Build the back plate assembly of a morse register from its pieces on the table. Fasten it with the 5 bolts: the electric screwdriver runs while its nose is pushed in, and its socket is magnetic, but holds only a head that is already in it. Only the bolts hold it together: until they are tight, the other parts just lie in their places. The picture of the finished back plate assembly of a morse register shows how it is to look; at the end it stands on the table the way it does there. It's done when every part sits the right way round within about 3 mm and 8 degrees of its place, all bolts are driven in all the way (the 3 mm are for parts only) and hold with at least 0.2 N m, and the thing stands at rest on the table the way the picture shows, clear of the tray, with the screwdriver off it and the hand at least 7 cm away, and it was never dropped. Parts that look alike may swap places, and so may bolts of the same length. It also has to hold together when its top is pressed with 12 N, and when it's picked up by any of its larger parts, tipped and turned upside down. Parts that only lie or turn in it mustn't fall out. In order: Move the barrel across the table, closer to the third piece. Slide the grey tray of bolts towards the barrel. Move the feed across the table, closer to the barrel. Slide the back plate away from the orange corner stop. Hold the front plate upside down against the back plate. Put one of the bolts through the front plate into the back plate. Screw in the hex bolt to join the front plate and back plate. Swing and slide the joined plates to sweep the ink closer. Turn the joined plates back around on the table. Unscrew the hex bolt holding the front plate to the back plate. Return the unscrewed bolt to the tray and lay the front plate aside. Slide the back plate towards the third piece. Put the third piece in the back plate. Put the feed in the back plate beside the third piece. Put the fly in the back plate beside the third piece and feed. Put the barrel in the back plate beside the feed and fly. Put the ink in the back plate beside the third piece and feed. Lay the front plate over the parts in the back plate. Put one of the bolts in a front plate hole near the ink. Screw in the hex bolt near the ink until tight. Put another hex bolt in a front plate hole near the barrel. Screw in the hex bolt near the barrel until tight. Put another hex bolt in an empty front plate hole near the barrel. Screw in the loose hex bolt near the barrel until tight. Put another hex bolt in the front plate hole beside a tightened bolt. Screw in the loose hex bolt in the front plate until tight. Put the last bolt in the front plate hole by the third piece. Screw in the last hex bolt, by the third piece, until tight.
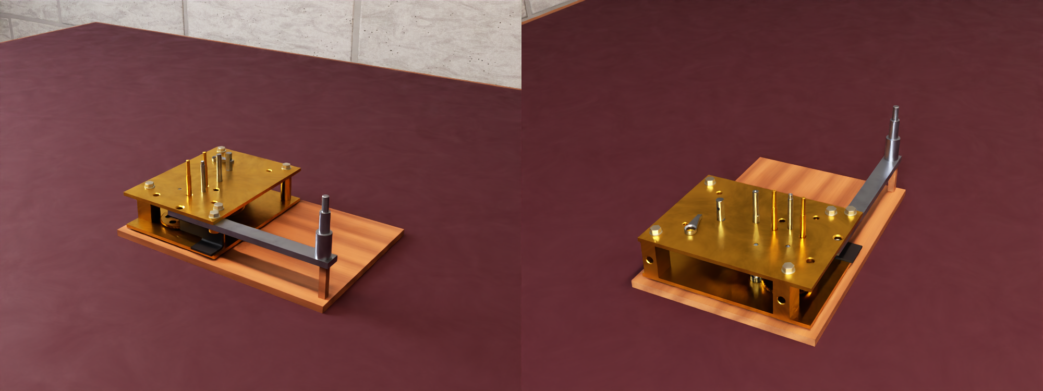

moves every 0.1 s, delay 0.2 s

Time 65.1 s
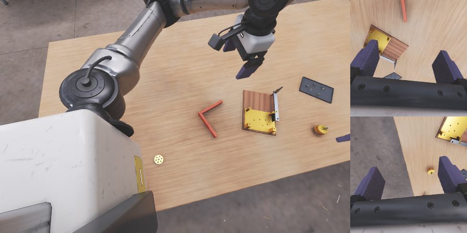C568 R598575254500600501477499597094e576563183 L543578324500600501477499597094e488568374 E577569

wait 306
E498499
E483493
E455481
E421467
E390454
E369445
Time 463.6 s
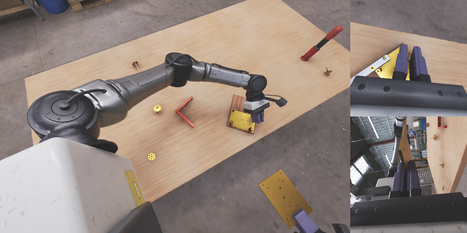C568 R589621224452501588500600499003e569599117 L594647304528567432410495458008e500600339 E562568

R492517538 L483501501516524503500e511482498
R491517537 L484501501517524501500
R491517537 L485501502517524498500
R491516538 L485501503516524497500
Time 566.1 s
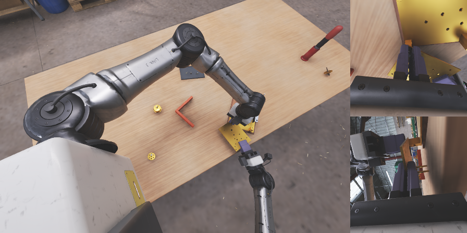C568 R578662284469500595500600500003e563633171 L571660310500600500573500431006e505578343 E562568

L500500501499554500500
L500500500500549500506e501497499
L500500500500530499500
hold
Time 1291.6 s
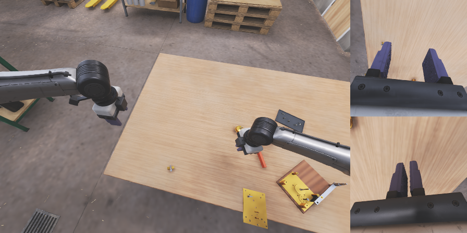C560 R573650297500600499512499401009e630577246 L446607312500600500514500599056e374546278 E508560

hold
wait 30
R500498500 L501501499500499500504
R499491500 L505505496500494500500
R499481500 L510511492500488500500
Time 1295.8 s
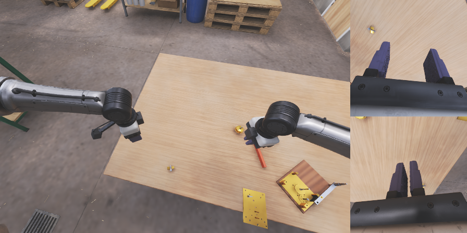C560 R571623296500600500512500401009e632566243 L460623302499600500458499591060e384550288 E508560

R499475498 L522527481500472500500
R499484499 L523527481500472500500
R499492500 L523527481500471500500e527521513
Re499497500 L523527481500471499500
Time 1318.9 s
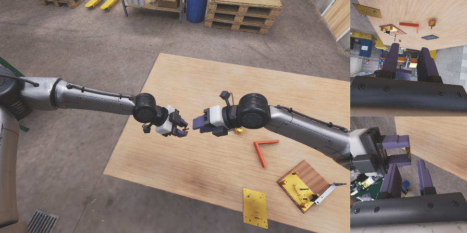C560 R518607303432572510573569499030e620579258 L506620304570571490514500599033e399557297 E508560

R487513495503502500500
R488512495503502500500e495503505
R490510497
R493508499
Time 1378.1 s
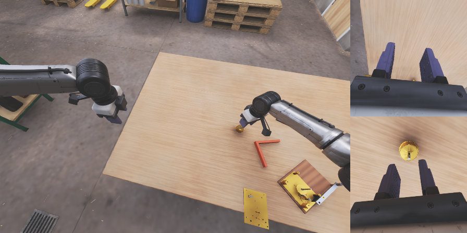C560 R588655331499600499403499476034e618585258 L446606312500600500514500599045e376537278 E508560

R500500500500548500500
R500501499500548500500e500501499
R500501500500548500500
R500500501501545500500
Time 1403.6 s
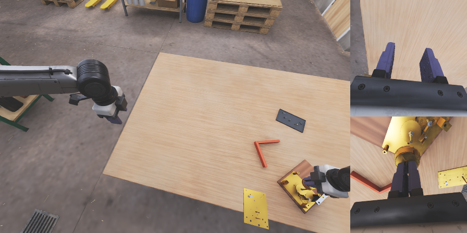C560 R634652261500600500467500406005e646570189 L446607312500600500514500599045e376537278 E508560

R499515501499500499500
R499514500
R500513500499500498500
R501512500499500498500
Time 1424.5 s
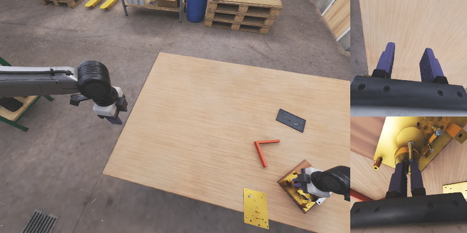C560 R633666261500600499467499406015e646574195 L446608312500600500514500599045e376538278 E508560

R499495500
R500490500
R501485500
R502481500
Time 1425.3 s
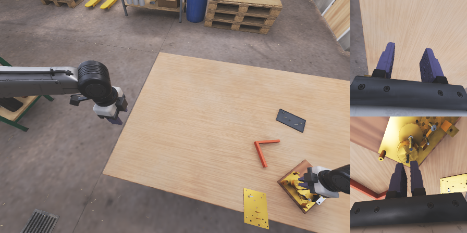C560 R634657261501600499467500406010e646571191 L446608313500600500514500599045e376538278 E508560

R502494500
hold
hold
R500500500
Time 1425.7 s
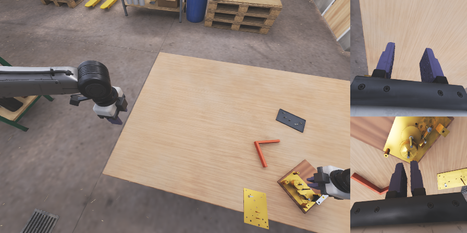C560 R636651260500600499467499406010e646569187 L446608312500600500514500599045e376538278 E508560

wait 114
R500497500
R500493500
R500491500
R500491500
R500494500
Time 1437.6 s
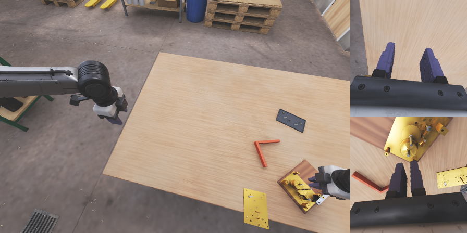C560 R636649260500600499467500406010e646569187 L446608312500600500514500599045e376538278 E508560

hold
hold
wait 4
B502500500
B508499500
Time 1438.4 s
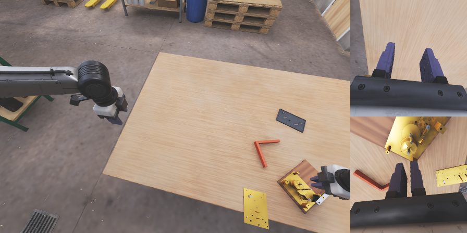C560 R636647260500600499467499406010e645568186 L446608312500600500514500599045e376538278 E508560

B517499500
B526498500
B535496500
B544496500
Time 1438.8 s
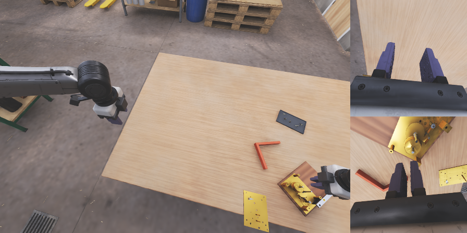C560 R636647260501600499467499406010e645568185 L446608312500600500514500599045e376538277 E508560

R501499501 B551496500
B557495500
B562494501
B566494501
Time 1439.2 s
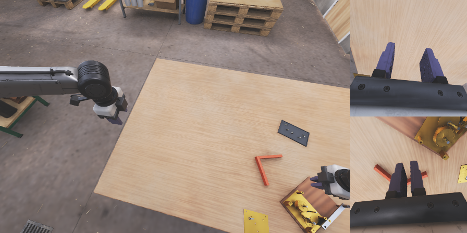C560 R636647260500600499467499406010e645568183 L446608312500600500514500599045e376538275 E508560

B569494500
B570494500
B570493500
B568493500
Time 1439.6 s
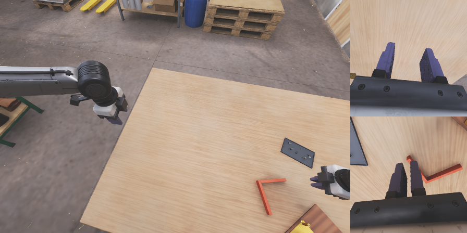C560 R636647260500600499467499406010e645568182 L446608312500600500514500599045e375538274 E508560

B565494500
B561495500
L499500499 B557495500
B550495500
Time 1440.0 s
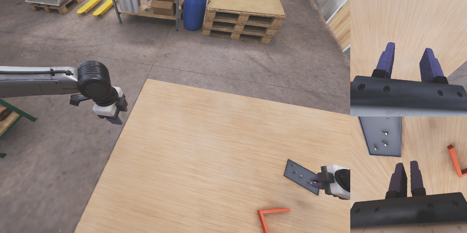C560 R636647260501600499467500406010e645568183 L446608313500600500514500599045e376538275 E508560

B543496501
B534497500
B526498500
B516499500
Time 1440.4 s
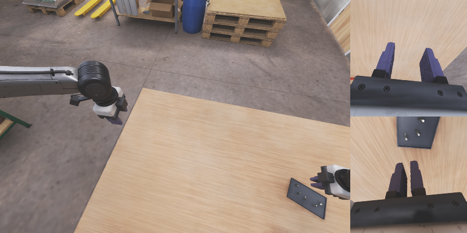C559 R636647260501600499467500406010e645568184 L446608313500600500514500599045e376538276 E508560

B507499500
B501499492
B500500476
B500501458
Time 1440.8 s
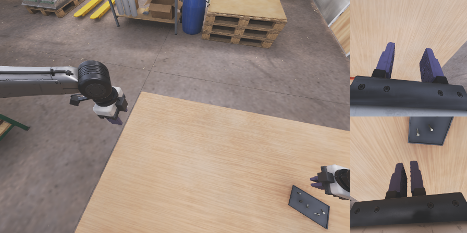C559 R636647260500600499467499406010e645568186 L446608313500600500514500599045e376538278 E508560

B500500444
B500500437
B501500435
B501500440
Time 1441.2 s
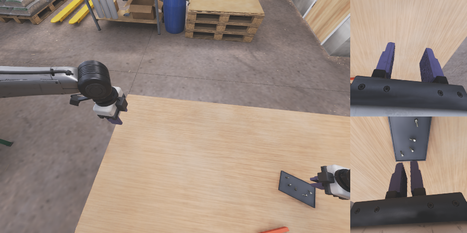C560 R636647260500600499467499406010e646568190 L446608313500600500514500599045e374538275 E508560

B500500450
B500500465
B500500483
hold
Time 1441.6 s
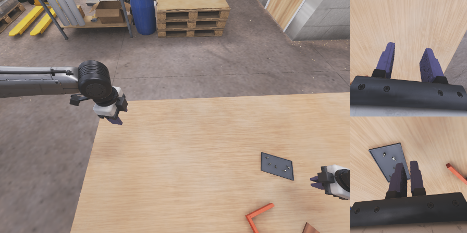C560 R636647260500600499467500406010e645568188 L446608312500600500514500599045e375538277 E508560

hold
hold
hold
hold
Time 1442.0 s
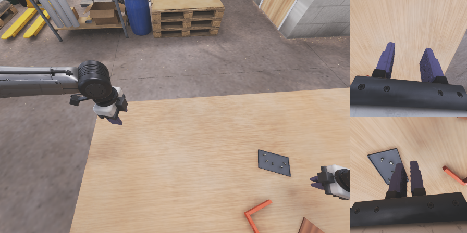C560 R636647260500600499467499406010e646568186 L446608312500600500514500599045e377538278 E508560

hold
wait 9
E494498
E474493
E444485
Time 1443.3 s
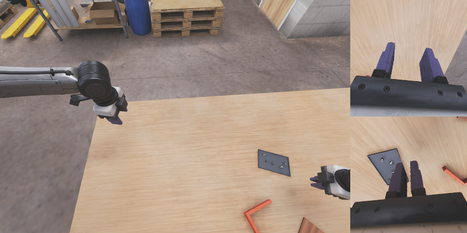C560 R636647260500600499467499406010e645568186 L446608312500600500514500599045e376538278 E508560

E410476
E380468
E359462
E348459
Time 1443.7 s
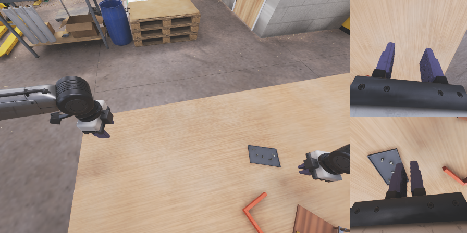C557 R629648284501600499485499401010e652569214 L432609300500600500495500600045e370539253 E497557

E347459
E358462
E379467
E409475
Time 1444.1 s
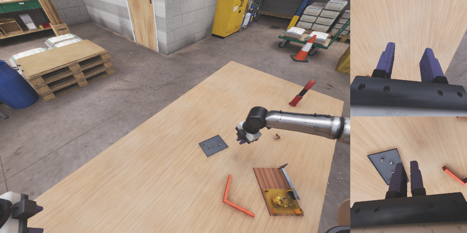C547 R573651348501600500545499411010e633572304 L404612246500600500438500578045e381542172 E462547

E444485
hold
hold
hold
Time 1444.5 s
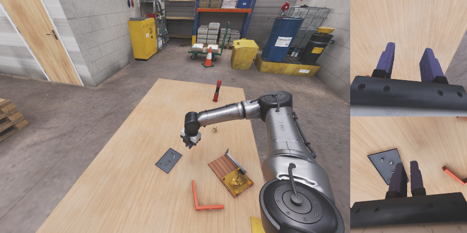C540 R515654367501600500579499439010e588575353 L406615202500600500410500544045e417545125 E436540

hold
hold
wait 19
R503500503500500500540
R508501510500500500540
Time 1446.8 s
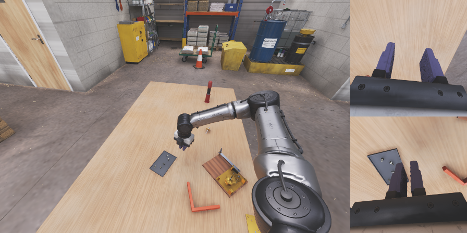C540 R510654367501600500582499442010e583575356 L407615199500600500409500540045e421545122 E434540

R516503518500501500540
R524504527500502500540
R531504534500502500540
R534504537500502500532
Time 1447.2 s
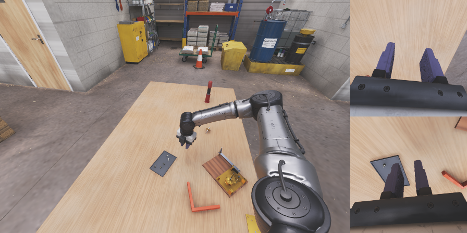C540 R514655373501600500581499441026e585574355 L407615199500600500409500540045e421545122 E434540

R534505537
R533507538500501500500
R533508539500502500500
R533507540
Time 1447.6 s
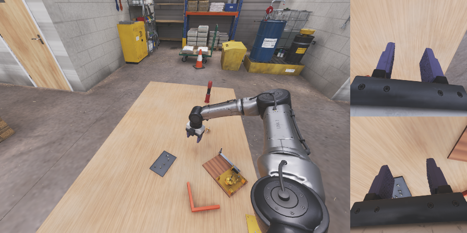C540 R528657389501600500580499440062e590572353 L407615199500600500409500540045e421545122 E434540

R533506541501502500500
R532506541501502500500
R533507540500502500500
R533507539500502500500
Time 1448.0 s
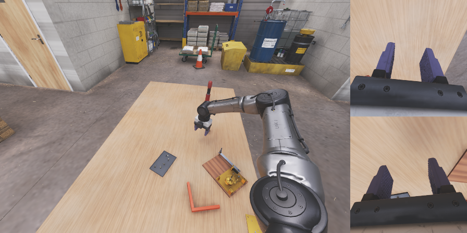C540 R543660406501600500578499437063e590572353 L407615199500600500409500540045e421545122 E434540

R532507537
R530510534500501500500
R524512528500501500500
R515512519501501500500
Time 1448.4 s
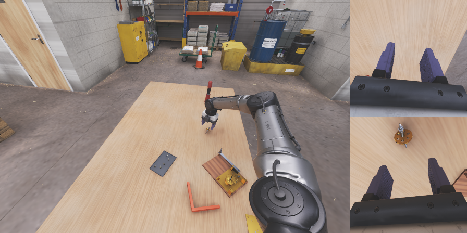C540 R557663422500600499576499435063e584576356 L407615199500600500409500540045e421545122 E434540

R507510510
R503506504
hold
hold
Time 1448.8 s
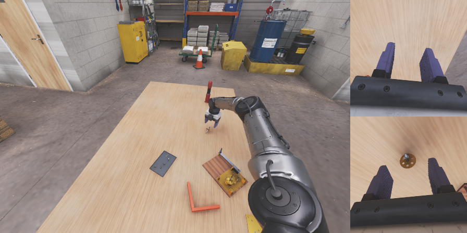C540 R563667430500600500576500435063e575583358 L407615199500600500409500540045e421545122 E434540

hold
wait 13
R500500500500500500492
R499506500
R497515499
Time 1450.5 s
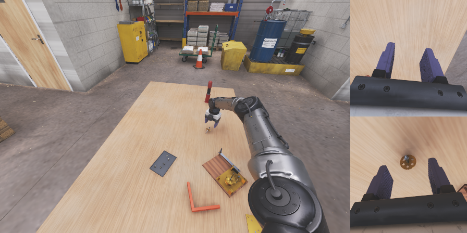C540 R563668430500600500576500435063e575584358 L407615199500600500409500540045e421545122 E434540

R495520498
R496519499500499500500
R498517500500499500495
R499516500e487511501
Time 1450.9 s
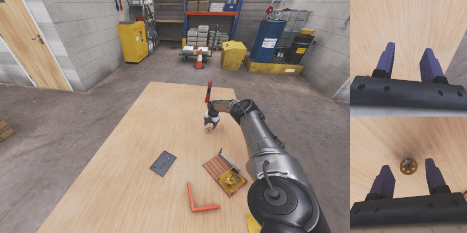C540 R561674429500600500576500435055e572587359 L407615199500600500409500540045e421545122 E434540

R499515499
R499513501
R500509500
R500504500
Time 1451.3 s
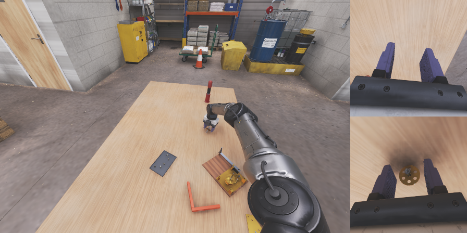C540 R561680429500600500576500435050e567592359 L407614199500600500409500540045e421545122 E434540

hold
hold
R500500500500500500492
hold
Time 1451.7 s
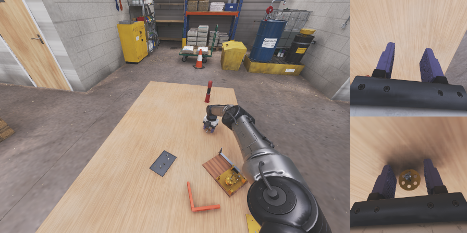C540 R561682429500600500576500435050e565595359 L407614199500600500409500540045e421544122 E434540

hold
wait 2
R500500500500500500492
hold
R500500500500500500492
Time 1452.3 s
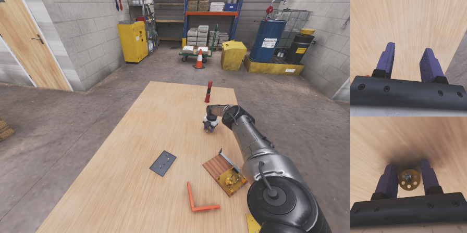C540 R561682429500600500576500435042e565595359 L407614199500600500409500540045e421544122 E434540

hold
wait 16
L500500500500500500494
R499493499 L503500506503500498500
R498484497499500501500 L506501514508500496500
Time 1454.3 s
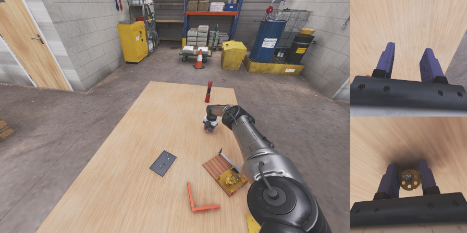C540 R561682429500600500576500435036e565595359 L407614199500600500409500540045e421544122 E434540

R497471496497499502500 L511502525515500494500
R496460493495498503500 L516503535522500491494e496514498
R492458488495498504500 L519502541526500489500
R488462482495499504500 L521502544527500488497
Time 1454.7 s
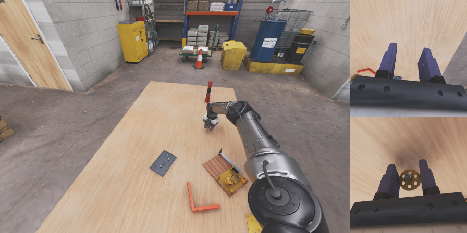C540 R560675428499600498577500436036e570588359 L410615205505599511409500540039e420547122 E434540

R481472474494498504500 L522502545528500487500
R475480466494498505500 L521501545528500487500e492529505
R470488460494498505500 L519500543528500488500
R468492457493498504500 L518499540526500489500
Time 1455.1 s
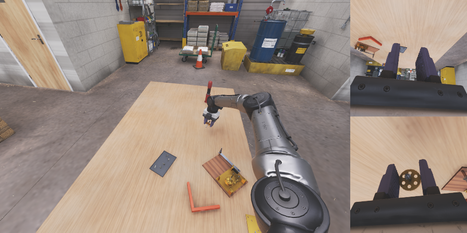C540 R555660421494599491578499438036e582577356 L418616223521586547409500540030e418557123 E434540

R468494456493498504500 L515500531521500491500
R468493456494498504500 L510499522515499494500
R468493456494498504500 L505499512509499497500
R468493456493498504500e507500496
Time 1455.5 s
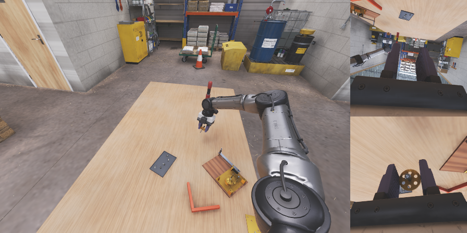C540 R542656403488598483580499440036e590573353 L426617240533559573409500541030e415572126 E434540

R467493456493498504500 Le500499501
R467493457494498504500e501501499 L500500500
R466492458494498505500
R468493457493498504500
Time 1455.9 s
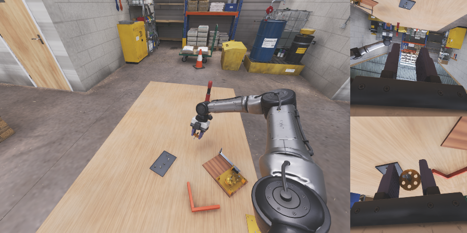C540 R529653385483595474582499443036e593571352 L427616243534553578408499540030e414576127 E434540

R468491457494499504500
R466493457494498504500
R467493458494498504500
R468492459494498504500
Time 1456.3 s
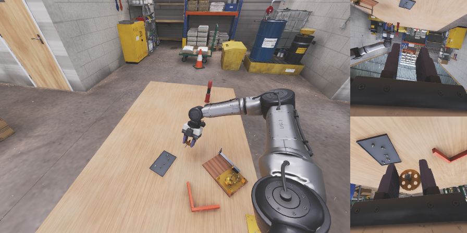C540 R515648367478592466583499445036e592571352 L427616243534553578408499540030e414575127 E434540

R469491459494498504500
R468491459494498504500
R468491458494498504500
R468492457494498504500
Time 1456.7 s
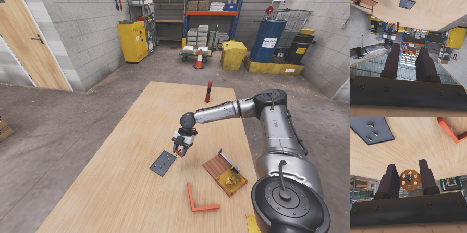C540 R501645349475587458585499447036e587573355 L427616243534553578408499540030e414575127 E434540

R468493457494498504500
R468493457494498503500e471508508
R468493457493498503500
R468492457493499503500
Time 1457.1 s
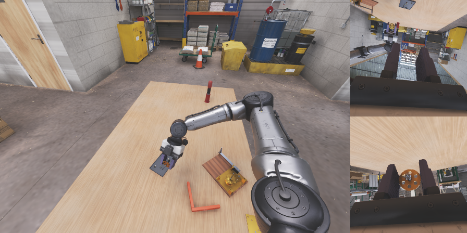C540 R487642331471582450586500450036e577577358 L427616243534553578408499540030e414575127 E434540

R469492457494499503500e465510506
R469491457494498504500
R468491458494498504500
R468491457494498503500
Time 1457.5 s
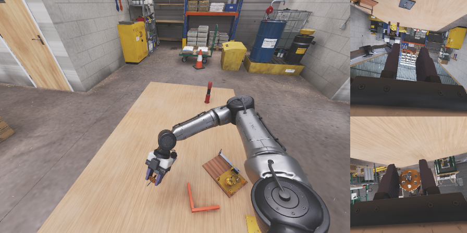C540 R474640312469575442588498452036e563583361 L427617243534553578408499540030e414576127 E434540

R467492456494498503500
R467492456494498503500e453509496
R467492457494498504500
R466492458494499504500
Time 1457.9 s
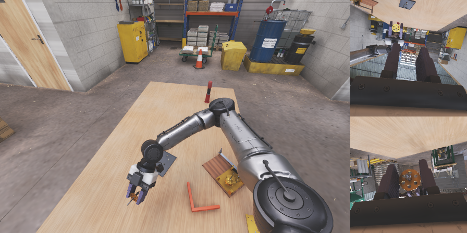C540 R460636293468568434589498455036e545587361 L427616243534553578408499540030e414575127 E434540

R468493459494499503500
R469492459494498503500e456508486
R470492461494498503500
R472493464495499503500
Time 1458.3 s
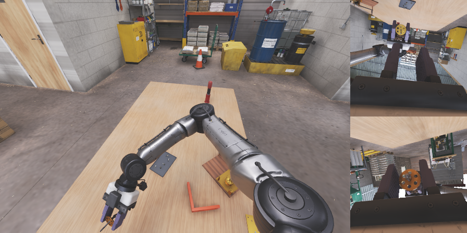C540 R446632275467561428590499457036e525592357 L427616243534553578408499540030e414575127 E434540

R479495471496499503500
R485496479497499502500
R492497489
hold
